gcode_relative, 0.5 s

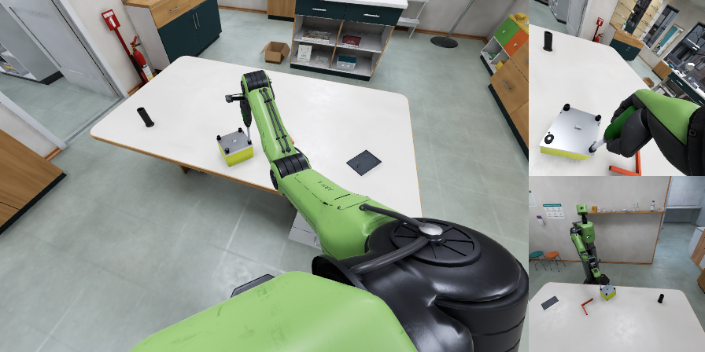R 720 -197 999, 0 3 -100, 99 -14 -1, 28, tips 15 24 124, 24 66 125, 5 67 126, -10 43 56. Base. Head -22 56. Camera 115 -27 1505, 52 -21 -83, -38 -93 0

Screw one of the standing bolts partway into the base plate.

G91 G1 X-0.5 Y0.2 Z6.8 A0.0 B0.0 C0.0 S12.9
M100 (thumb) 0.5 0.8 -1.0
